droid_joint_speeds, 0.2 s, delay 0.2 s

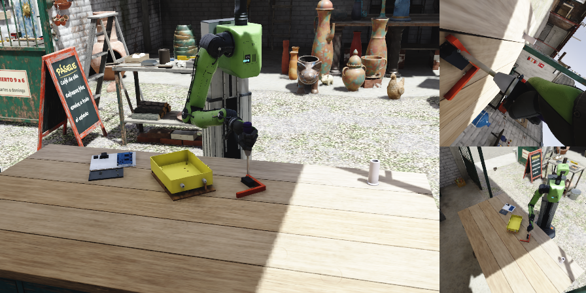R joints -6 21 115 -31 -70, 554 -300 942, 76 -63 -14, 61 78 -14, 0, tips 36 65 102, 20 35 72, 5 34 71, -9 30 67. Torso joints 717. Base. Camera 1950 -1187 1590, -82 45 -37, 49 87 -3

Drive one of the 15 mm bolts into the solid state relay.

[-0.01, -0.02, -0.04, 0.06, -0.02, 1.00, 0.000, 0.000, 0.000, 0.000, 0.000, 0.000, 0.005, -0.001, 0.004, 0.000, 0.000, 0.000, 0.000, 0.000, 0.000, 0.00]
